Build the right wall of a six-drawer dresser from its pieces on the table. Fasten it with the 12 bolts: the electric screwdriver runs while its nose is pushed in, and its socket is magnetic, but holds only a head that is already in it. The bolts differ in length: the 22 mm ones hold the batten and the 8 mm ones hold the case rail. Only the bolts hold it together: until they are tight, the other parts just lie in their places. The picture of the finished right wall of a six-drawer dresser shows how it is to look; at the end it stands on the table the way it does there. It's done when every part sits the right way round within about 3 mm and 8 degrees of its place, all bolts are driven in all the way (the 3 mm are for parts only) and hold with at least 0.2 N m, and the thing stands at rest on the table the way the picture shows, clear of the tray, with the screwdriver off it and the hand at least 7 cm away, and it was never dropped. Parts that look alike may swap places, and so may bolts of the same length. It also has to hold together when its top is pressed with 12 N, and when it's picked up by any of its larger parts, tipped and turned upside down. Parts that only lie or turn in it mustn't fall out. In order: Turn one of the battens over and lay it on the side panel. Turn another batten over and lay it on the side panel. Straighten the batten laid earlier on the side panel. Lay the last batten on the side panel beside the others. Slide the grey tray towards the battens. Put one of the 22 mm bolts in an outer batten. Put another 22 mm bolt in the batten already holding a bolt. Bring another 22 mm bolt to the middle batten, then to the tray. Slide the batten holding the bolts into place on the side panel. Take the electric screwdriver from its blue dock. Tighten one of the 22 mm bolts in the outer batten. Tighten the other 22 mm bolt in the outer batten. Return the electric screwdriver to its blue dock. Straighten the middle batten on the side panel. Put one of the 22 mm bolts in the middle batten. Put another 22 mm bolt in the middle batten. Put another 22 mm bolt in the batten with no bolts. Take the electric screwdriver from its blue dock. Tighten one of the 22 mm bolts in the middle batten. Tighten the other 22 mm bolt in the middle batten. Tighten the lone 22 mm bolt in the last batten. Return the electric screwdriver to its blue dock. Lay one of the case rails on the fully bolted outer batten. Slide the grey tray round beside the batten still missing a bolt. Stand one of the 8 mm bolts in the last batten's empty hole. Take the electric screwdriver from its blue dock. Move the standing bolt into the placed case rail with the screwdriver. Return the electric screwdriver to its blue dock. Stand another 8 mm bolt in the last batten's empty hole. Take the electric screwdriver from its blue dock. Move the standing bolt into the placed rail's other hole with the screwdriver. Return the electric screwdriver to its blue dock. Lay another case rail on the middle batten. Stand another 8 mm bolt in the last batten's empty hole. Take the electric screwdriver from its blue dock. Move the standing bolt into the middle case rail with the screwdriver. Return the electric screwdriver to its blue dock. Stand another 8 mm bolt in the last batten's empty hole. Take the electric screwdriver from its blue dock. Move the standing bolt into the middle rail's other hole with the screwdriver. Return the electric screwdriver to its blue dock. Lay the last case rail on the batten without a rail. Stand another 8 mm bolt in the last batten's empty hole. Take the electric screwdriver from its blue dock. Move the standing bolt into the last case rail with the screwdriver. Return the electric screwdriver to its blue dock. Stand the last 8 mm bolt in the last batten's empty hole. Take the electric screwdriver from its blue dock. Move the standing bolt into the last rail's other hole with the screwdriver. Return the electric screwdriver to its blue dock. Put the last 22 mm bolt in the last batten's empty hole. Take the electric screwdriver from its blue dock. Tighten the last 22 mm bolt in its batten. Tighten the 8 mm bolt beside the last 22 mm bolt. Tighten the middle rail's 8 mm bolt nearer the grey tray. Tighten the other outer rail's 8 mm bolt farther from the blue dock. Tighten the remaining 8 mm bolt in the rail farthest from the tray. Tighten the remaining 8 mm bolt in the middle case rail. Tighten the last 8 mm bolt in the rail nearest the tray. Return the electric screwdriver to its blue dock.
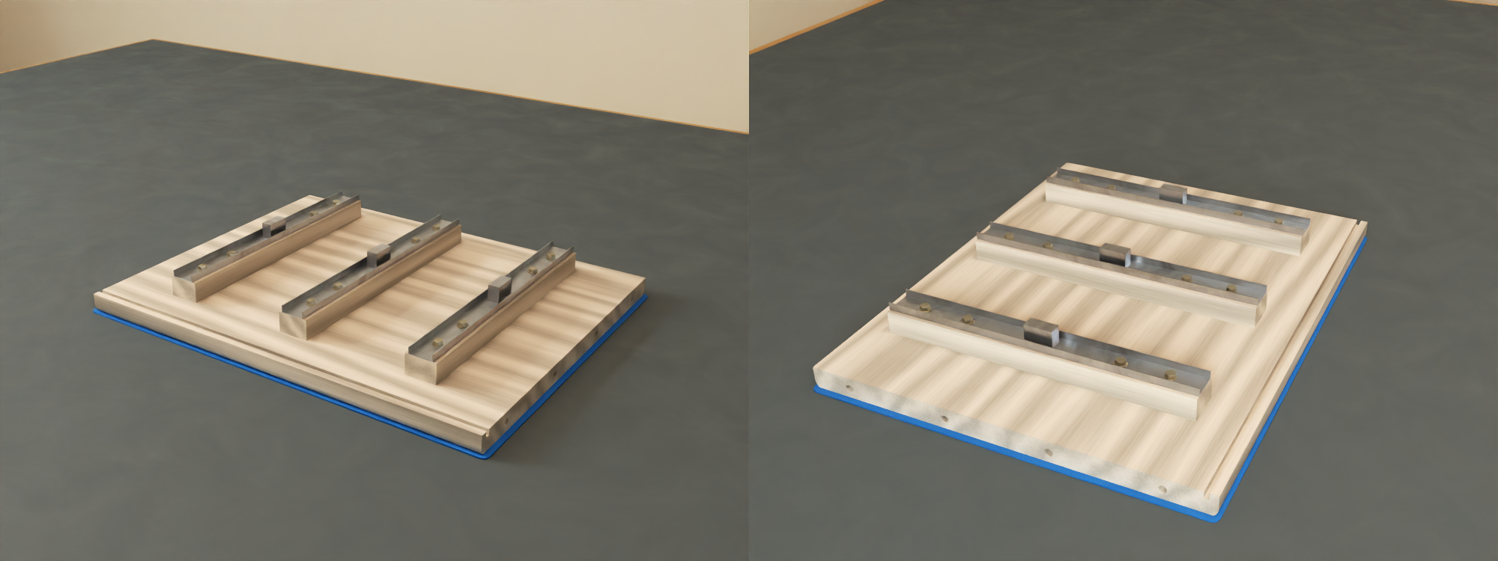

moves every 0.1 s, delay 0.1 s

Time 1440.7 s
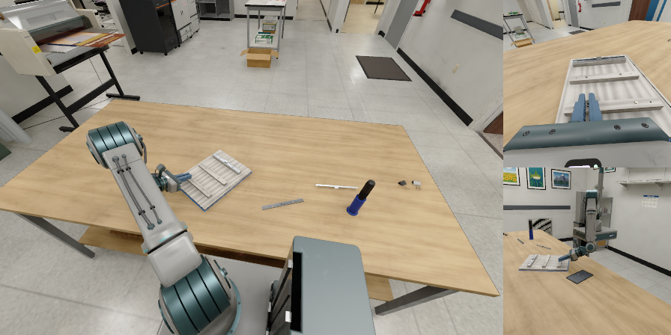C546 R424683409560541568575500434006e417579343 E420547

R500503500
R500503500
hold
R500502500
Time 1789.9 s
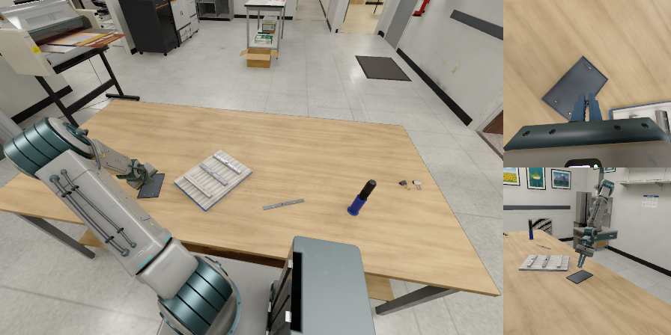C546 R384681401486582555572470563006e412559324 E420547

R527492500515529520500
R528493500513531519500
R530494499512533517500
R532494500511534514500
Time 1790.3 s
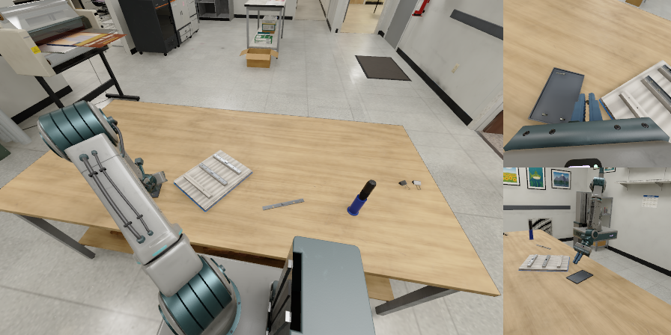C546 R394679401491568573595483528006e418558328 E420547

R532494499510535510500
R530494499510537506500
R529494498511538502500
R525498498511535498500
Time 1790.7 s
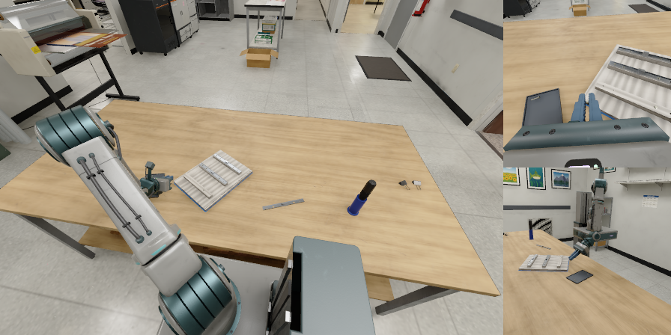C546 R408676400524555580596499471006e412563327 E420547

R521502498510530495500
R515508498507523495500
R509514497505515496500
R505515498502507498500
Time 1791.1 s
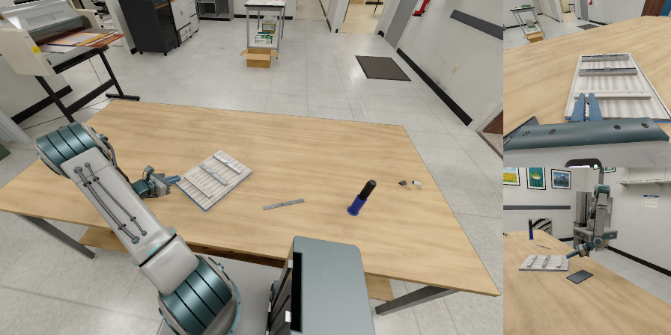C546 R415677400554544571579501439006e407571328 E420547

R502513500501502499500
R501508500
hold
hold
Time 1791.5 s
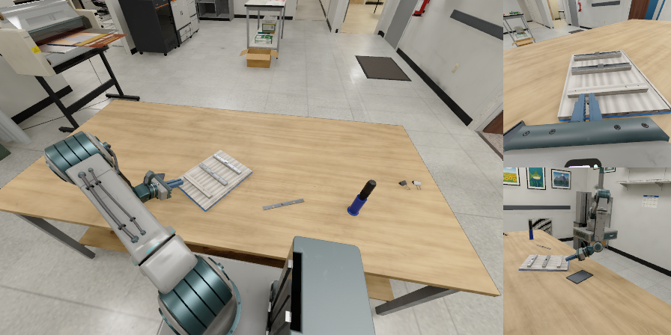C546 R417682399560541569575500434006e404578330 E420547

hold
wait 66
R500500501
R501500502
R503500504
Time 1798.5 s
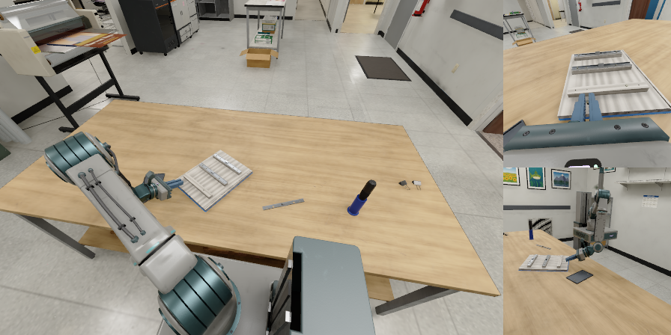C546 R416682399560542569575501434006e404578330 E420547

R504500504
R504500504
R504500504
R505500505
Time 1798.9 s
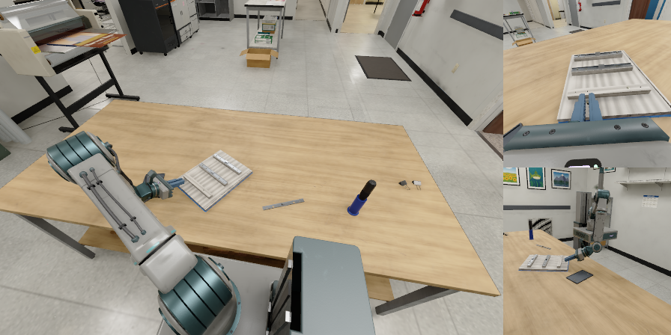C546 R418682401560542569575501434006e405578331 E420547

R505500505
R504500505
R503500505
R503500505
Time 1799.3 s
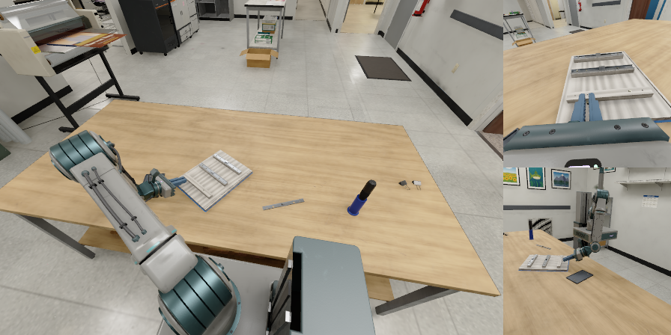C546 R420683403560542569575501434006e406578332 E420547

R504500504
R505500504
R505500504
R505499504
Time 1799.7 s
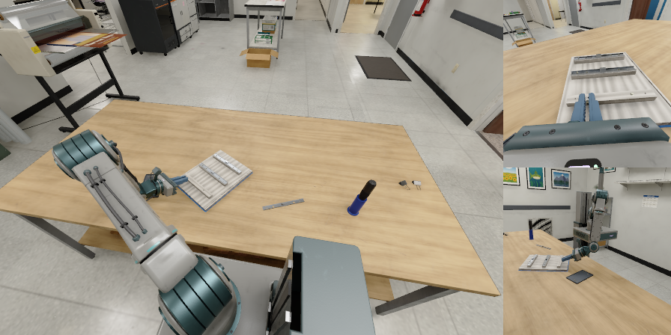C546 R421683405560542569575501434006e407578333 E420547

R504499504
R504499504
R504500504
R504500504
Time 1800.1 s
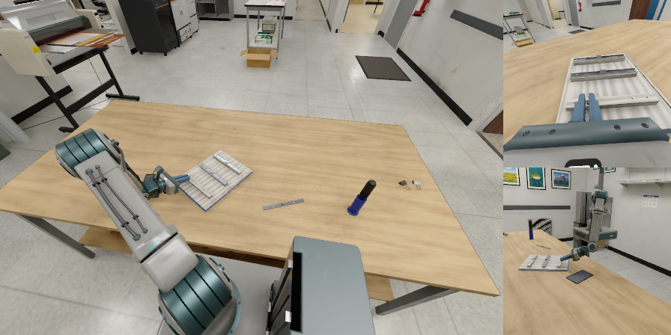C546 R423682407560542569575501434006e408578334 E420547

R504500505
R504500505
R503501503
R501503501
